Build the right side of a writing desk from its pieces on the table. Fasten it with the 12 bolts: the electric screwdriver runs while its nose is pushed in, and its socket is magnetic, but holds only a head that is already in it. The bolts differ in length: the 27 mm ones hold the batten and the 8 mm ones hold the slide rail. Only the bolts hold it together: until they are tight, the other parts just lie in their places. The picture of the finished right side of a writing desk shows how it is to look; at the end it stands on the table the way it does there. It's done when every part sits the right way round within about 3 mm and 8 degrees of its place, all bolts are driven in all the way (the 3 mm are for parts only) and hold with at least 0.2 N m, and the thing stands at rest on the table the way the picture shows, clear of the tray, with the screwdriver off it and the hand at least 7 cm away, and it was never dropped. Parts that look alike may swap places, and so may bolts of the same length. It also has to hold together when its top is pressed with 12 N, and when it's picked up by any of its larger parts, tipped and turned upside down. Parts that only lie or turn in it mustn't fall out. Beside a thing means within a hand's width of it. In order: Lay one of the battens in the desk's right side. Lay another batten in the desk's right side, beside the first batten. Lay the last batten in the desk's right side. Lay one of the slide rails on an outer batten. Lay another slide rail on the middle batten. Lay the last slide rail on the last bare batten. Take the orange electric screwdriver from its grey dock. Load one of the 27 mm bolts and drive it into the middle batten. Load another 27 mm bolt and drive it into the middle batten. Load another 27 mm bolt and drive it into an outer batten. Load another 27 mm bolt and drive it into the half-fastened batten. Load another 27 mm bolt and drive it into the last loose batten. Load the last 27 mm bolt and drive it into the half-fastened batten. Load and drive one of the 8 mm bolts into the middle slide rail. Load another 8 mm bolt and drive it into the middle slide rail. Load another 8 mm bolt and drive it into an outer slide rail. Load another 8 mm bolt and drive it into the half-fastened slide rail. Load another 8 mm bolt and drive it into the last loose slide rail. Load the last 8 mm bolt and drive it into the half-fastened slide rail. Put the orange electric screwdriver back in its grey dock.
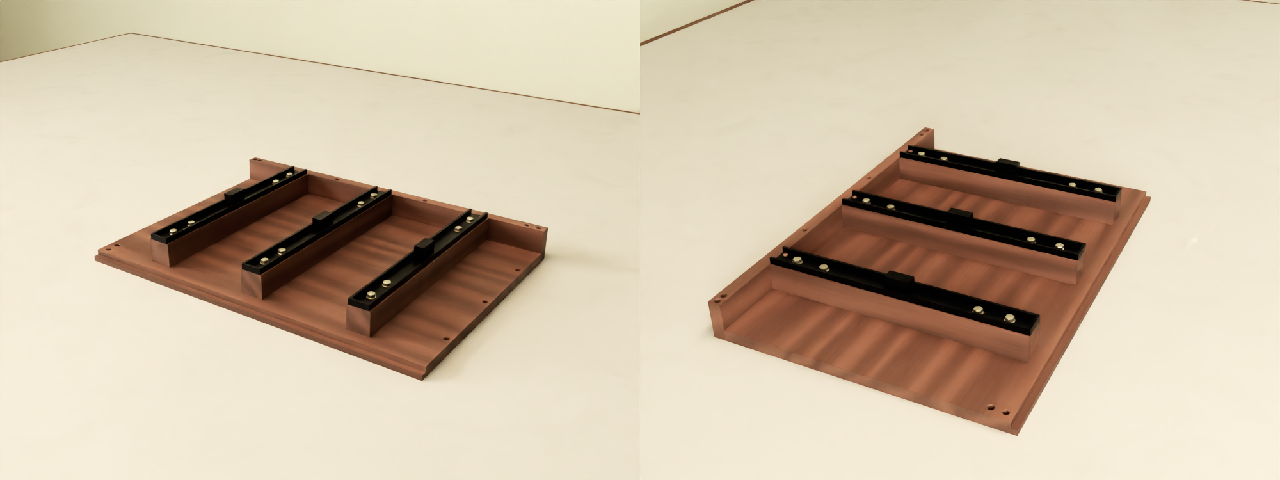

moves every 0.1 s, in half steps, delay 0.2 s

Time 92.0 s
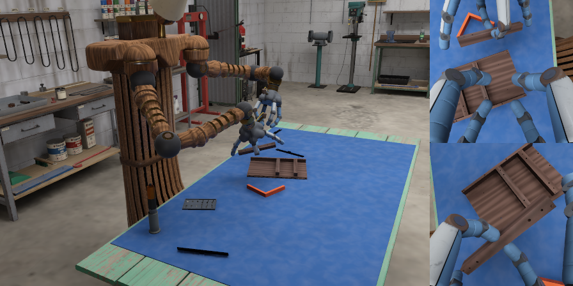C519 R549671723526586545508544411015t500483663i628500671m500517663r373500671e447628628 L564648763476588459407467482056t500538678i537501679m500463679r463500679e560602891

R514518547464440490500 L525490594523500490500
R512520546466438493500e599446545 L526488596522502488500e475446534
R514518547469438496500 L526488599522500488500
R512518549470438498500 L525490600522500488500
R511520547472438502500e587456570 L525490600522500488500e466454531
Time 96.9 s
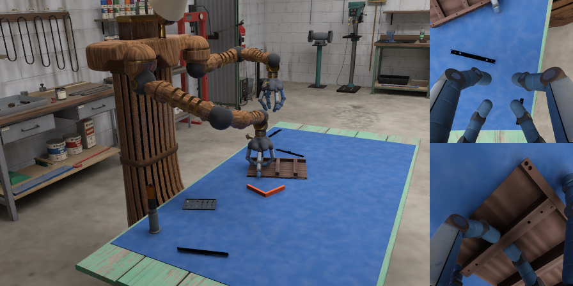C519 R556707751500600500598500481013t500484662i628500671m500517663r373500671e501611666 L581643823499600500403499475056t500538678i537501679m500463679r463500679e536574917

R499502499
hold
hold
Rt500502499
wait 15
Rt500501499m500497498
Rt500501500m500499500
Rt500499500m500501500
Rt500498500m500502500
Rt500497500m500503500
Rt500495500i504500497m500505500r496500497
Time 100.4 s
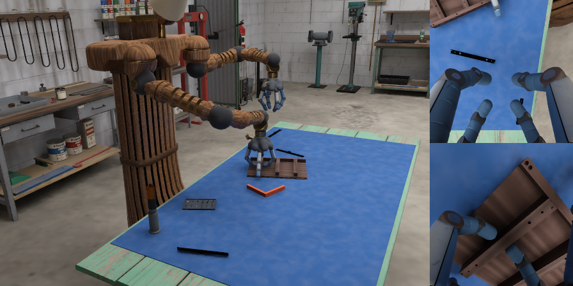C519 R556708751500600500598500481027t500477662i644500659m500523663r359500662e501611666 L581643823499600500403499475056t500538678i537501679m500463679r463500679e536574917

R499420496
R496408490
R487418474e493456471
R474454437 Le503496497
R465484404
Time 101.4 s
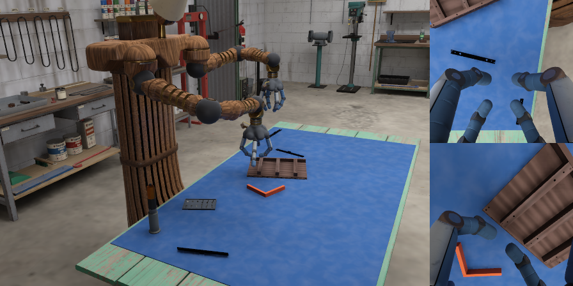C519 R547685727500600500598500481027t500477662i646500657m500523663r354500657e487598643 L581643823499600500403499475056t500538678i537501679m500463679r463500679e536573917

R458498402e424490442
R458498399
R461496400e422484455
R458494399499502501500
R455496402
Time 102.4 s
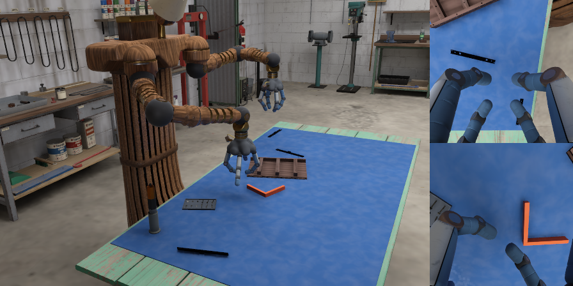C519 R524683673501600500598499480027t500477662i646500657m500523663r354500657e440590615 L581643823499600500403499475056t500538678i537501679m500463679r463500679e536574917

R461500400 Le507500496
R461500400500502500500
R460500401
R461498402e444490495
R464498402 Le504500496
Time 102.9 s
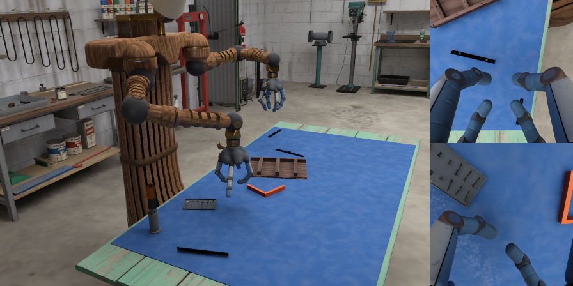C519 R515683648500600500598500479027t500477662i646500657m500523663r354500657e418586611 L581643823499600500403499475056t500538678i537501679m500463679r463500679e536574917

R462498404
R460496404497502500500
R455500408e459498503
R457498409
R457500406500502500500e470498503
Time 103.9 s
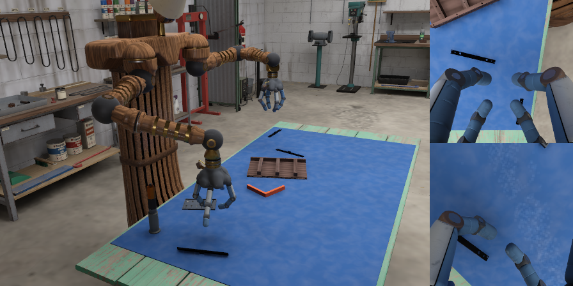C519 R492683591500600501597500478027t500477662i646500657m500523663r354500657e393585612 L581643823500600500403500475056t500538678i537501679m500463679r463500679e536573917

R460496404497502500500 Le504494496
R462508415
R473530435
R482554460
R491548481
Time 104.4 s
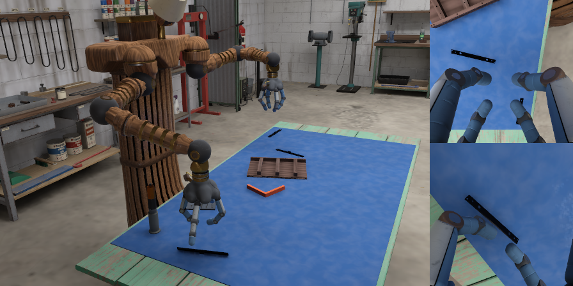C519 R482683566500600501597500477027t500477662i646500657m500523663r354500657e392586612 L581643823500600500403500475056t500538678i537501679m500463679r463500679e536573917

R499534496
R501516504
hold
hold
R499498501
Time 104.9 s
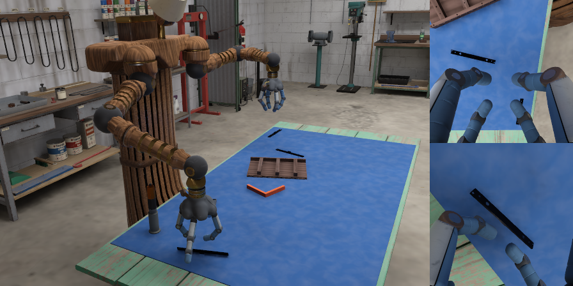C519 R479695558500600500597500477027t500477662i646500657m500523663r354500657e395594612 L581643823500600500403500475056t500538678i537501679m500463679r463500679e536574917

hold
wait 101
Lt500502501i504499501m500498500r496500501
Lt500516505i522499504m500483504r476500506
Lt500537507i562500503m500458506r443500504
Lt500555502i586500489m500442502r416500489
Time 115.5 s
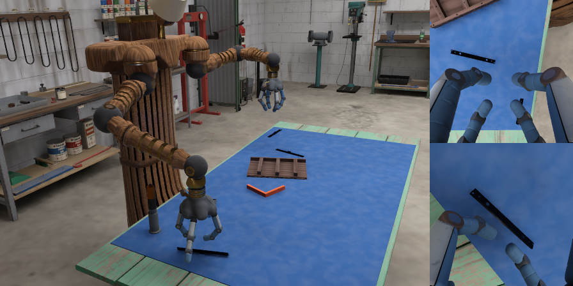C519 R479695558500600500597500477027t500477662i646500657m500523663r354500657e394594612 L581643823500600500403500475056t500538678i537501679m500463679r463500679e536574917

Lt500551496i574500481m500447496r427500481
Lt500532494i541500482m500466493r449500476
Lt500516495i517500489r475500484
Lt500508498i513500490r487500490
Li511500491r493500495
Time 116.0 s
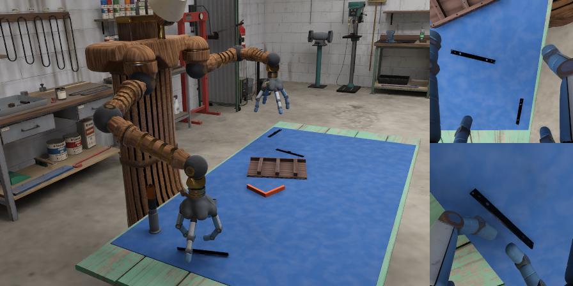C519 R479695558500600500597500477027t500477662i646500657m500523663r354500657e394594612 L581643823500600500403500475188t500604681i632500669m500396681r368500668e536574917

Lt500499500
Lt500498500
hold
hold
Lt500499500m500501500
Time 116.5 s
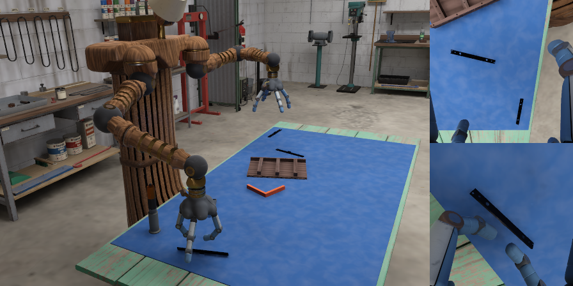C519 R479695558500600500597500477027t500477662i646500657m500523663r354500657e394594612 L581643823500600500403500475195t500610679i645500658m500390679r355500659e536574917

L500502500t500493500m500507500
L503508500500498500500t500488500m500512500
L507514496500494500500t500489500m500512500
L509520492500492500500t500492500m500511500
L512526486500490500500t500495500m500511500
L515530484500488500500t500495500m500511500
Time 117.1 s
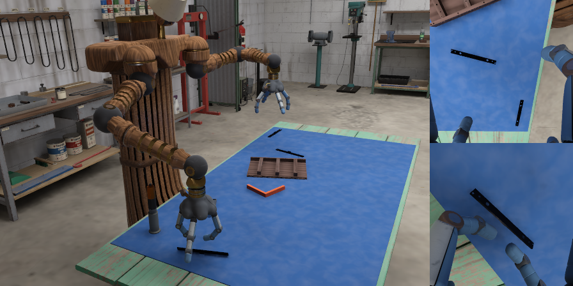C519 R479695558500600500597500477027t500477662i646500657m500523663r354500657e394594612 L582645822499600500404499473176t500598679i646500658m500402679r356500659e537575916

L518534481500486497500t500494500m500511500
L521538478500484497500t500493500m500511500
L521540475500482500500t500492500m500512500
L519542474500482500500t500492500m500512500
L518544472499484499500t500492500m500512500e529522473
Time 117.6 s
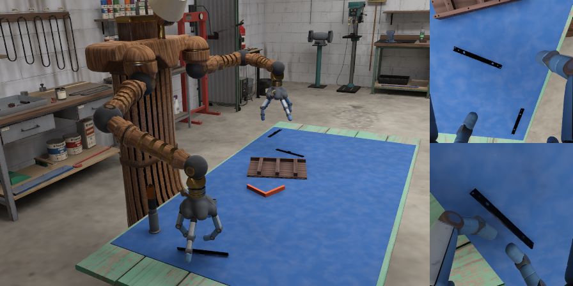C519 R479695558500600500597500477027t500477662i646500657m500523663r354500657e394594612 L587655816499600501409500459147t500587679i646500658m500421679r356500659e544580912

Re508496500 L518542472499484499500t500492500m500512500
L521538475499482499500t500492500m500512500e525528471
L518538475499482499500t500492500m500512500
L518544475499482499500t500491500m500512500
L518542475500484497500t500489500m500512500
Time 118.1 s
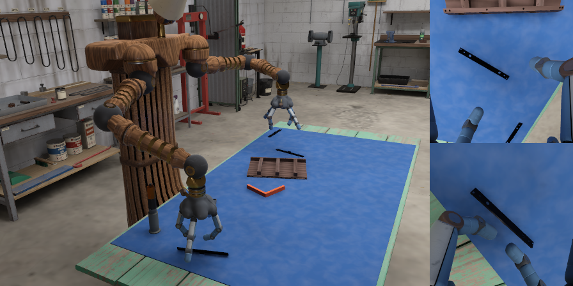C519 R479694558500600500597500477027t500477662i646500657m500523663r354500657e395592612 L593667808499600500417499444115t500574679i646500658m500439679r356500659e551586904

L518542478501484499500t500488499m500513496
L518544478500484500500t500488499m500513491e521526470
L515544484499488499500t500488500m500511490
L510542488499492499500t500489500m500511488
L507542493499494499500t500489497m500511492
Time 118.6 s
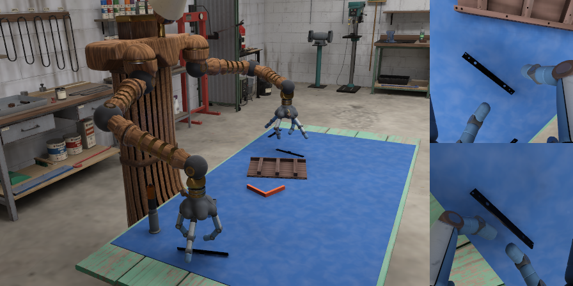C519 R479695558500600500597500477027t500477662i646500657m500523663r354500657e395593612 L599680801499600501427500431077t500556678i646500658m500459673r356500659e557595896

L504542496499496499500t500488490m500510495
L503536497t500490489m500507498
L499528499t500489488m500506499e506512492
L499520501t500489493
L501510501t500491496
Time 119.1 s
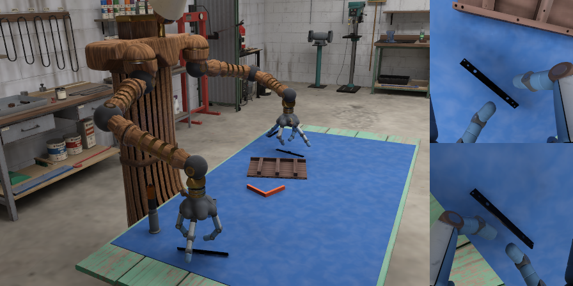C519 R479695558500600500597500477027t500477662i646500657m500523663r354500657e395593612 L600691799499600500430499428044t500538668i646500658m500473663r356500659e558603893

Lt500494499
Lt500496500
Lt500507502m500501500
Lt500500498i496500504m500506497r501500501
Lt500496495i492500506m500510494r505500504
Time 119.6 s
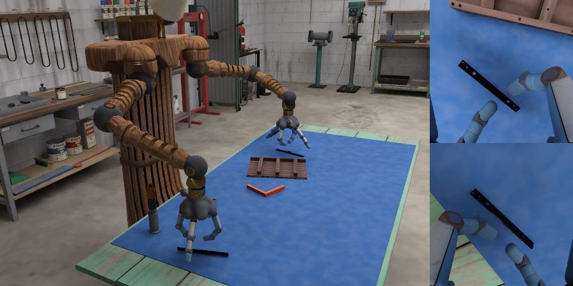C519 R479695558500600500597500477027t500477662i646500657m500523663r354500657e394593612 L601693799499600500430500429030t500526663i646500658m500476662r356500659e558604893

Li492500506m500509494r509500507
Lt500497498i492500506m500505497r509500507
Li492500506m500501500r508500506
Lt500501501i492500505m500499501r508500505
Lt500500504i511500491m500490506r489500491
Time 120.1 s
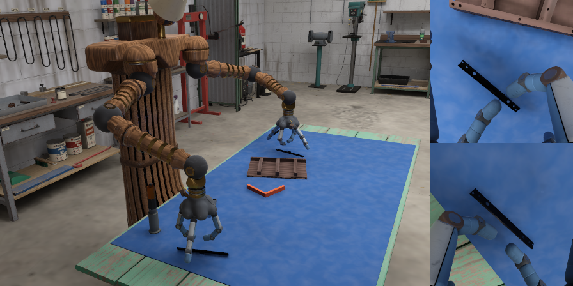C519 R479695558500600500597500477027t500477662i646500657m500523663r354500657e394593612 L601693799499600500430500429018t500524659i636500665m500486657r365500666e558604893

Li514500490r488500490
Li513500490r487500489
hold
hold
hold
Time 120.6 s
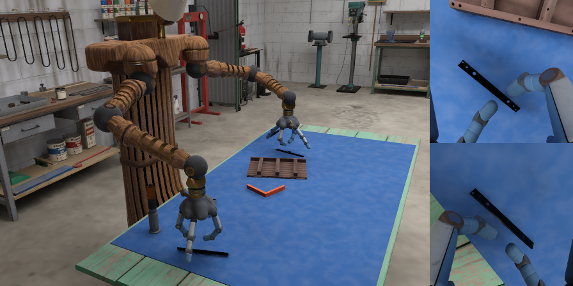C519 R479695558500600500597500477027t500477662i646500657m500523663r354500657e394593612 L601693799499600500430500429027t500524663i645500658m500477662r356500659e558604893

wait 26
L500502503
L505512512
L513524520
L520540530
L523554536e492522500
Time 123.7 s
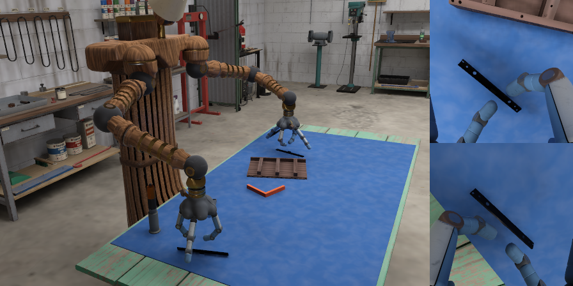C519 R479695558500600500597500477027t500477662i646500657m500523663r354500657e394593612 L601695800499600500430500429028t500524663i646500657m500476663r354500657e558605893

L517556528
L508548514
L500534506
L499518501
L499508501
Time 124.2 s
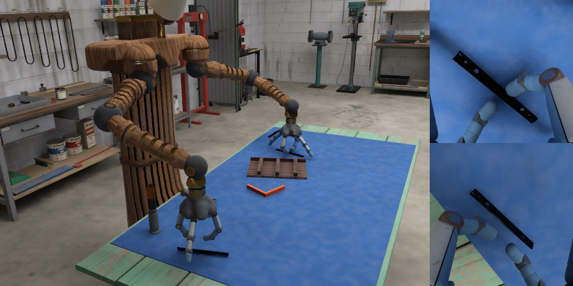C519 R479695558500600500597500477027t500477662i646500657m500523663r354500657e395593612 L606708807499600500430499429028t500524663i646500657m500476663r354500657e555611894

hold
hold
Lt500497500m500503500
Lt500495500m500505500
Lt500495500
Lt500495500m500505500
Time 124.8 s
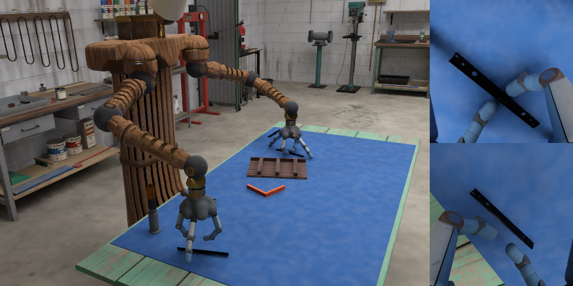C519 R479695558500600500597500477027t500477662i646500657m500523663r354500657e395593612 L606711806499600500430500429027t500523663i646500657m500477663r354500657e555613893

Lt500495500m500505500
Lt500495500m500505500
Lt500495500m500505500
Lt500499498i499500501m500502498r500500501
Lt500498497i493500506m500505496r502500502
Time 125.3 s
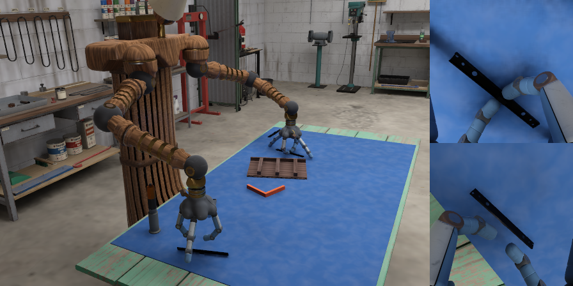C519 R479695558500600500597500477027t500477662i646500657m500523663r354500657e395593612 L606711806499600500430500429012t500515663i646500657m500484663r354500657e555613893

Lm500505495r507500506
Lt500497498i492500506m500505497r507500506
Li492500506r508500506
Li492500506r508500506
L499494501i492500505r508500506
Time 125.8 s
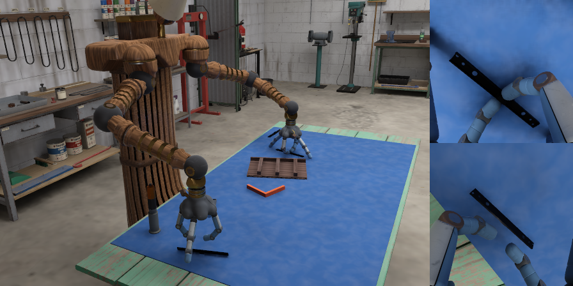C519 R479695558500600500597500477027t500477662i646500657m500523663r354500657e395593612 L606711807499600500430500429010t500515662i640500662m500485662r358500661e555613893

L499488501i492500505r508500505
L500480503i492500505r508500505
L501472504i493500504r508500505e508480500
L500470503i493500504r507500504
L499476501
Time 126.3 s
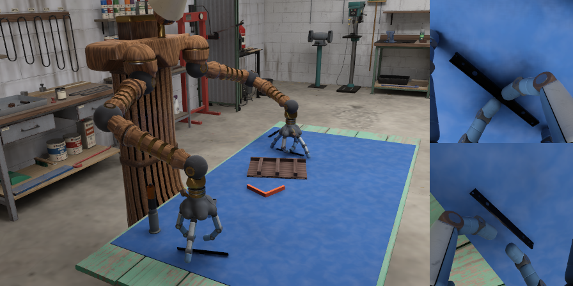C519 R479695558500600500597500477027t500477662i646500657m500523663r354500657e395593612 L606708807500600500430500429010t500515662i629500670m500485663r371500670e555612894

hold
hold
hold
L499498501
hold
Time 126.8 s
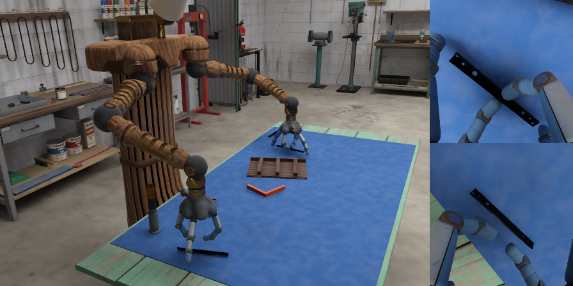C519 R479695558500600500597500477027t500477662i646500657m500523663r354500657e394593612 L606704807500600500430500429010t500514662i623500673m500485663r377500674e555608895

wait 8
Lt500497499
hold
Lt500497498
hold
L500492503
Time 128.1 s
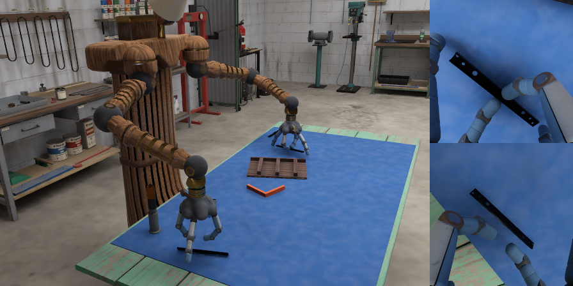C519 R479695558500600500597500477027t500477662i646500657m500523663r354500657e394593612 L606704807499600500430500429010t500514663i623500673m500485663r377500674e555608895

L500478503
L499458499500504500500
L496434496500512500500e511460500
L496424487500530500500
L495434472500556500500
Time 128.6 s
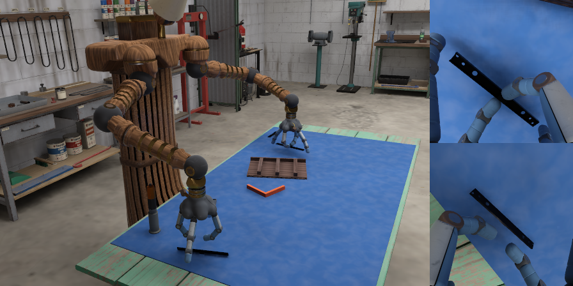C519 R479695558500600500597500477027t500477662i646500657m500523663r354500657e394593612 L606701807500600500430500429010t500514663i623500673m500485663r377500674e556606895

L496454457500574500500e531462469
L493476454500582500500
L492490456500582500500
L492496459500582500500e528486463
L493498460499582501500
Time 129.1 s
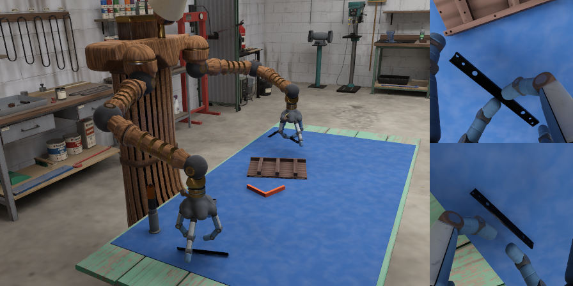C519 R479695558500600500597500477027t500477662i646500657m500523663r354500657e395593612 L605684798500600500403500478010t500514663i623500673m500485663r377500674e561595891

L493500457499582501500e526490460
L495498456500582500500
L495498456499582499500
L495498456497582500500e523492457
L496496457499582499500
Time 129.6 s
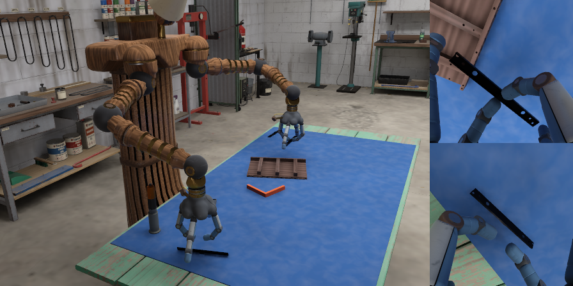C519 R479694558500600500597500477027t500477662i646500657m500523663r354500657e394593612 L604684785500600500416500555010t500514663i623500673m500485663r377500674e568591881

L496494457499582499500
L495496456500582500500e521494455
L496496457499582499500
L494498459499584499500e517494457
L493498460499584499500
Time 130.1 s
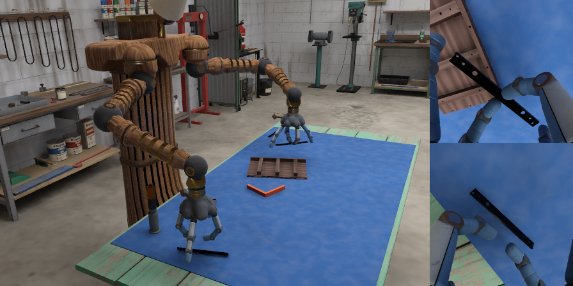C519 R479695558500600500597500477027t500477662i646500657m500523663r354500657e394593612 L603683773499600499482501598010t500514663i623500673m500485663r377500674e574589871

L493500460499582499500
L494502459499582499500e516498452
L495498456499582499500
L495498456499582499500
L495498456499582499500e513500450
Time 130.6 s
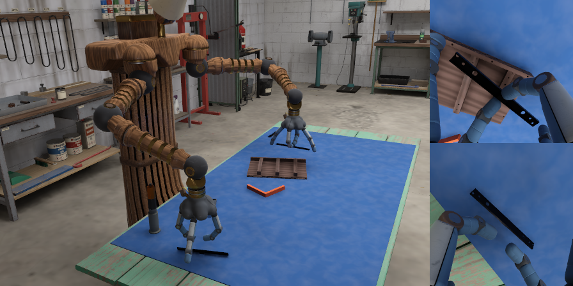C519 R479695558500600500597500477027t500477662i646500657m500523663r354500657e395593612 L601684762499600499552501585010t500514663i623500673m500485663r377500674e578587860

L495500456499582499500
L493504457499582499500e510502449
L491520461499574499500
L494548470499556499500
L496560481499536499500
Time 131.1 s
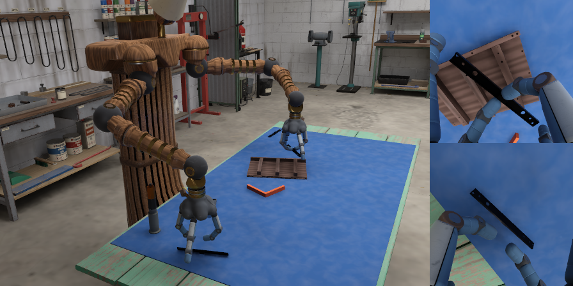C519 R479695558500600500597500477027t500477662i646500657m500523663r354500657e394593612 L600684748499600499598501521010t500514663i623500673m500485663r377500674e581587847

L499548493
L499528499499502499500e501514486
hold
Lt500496497
hold
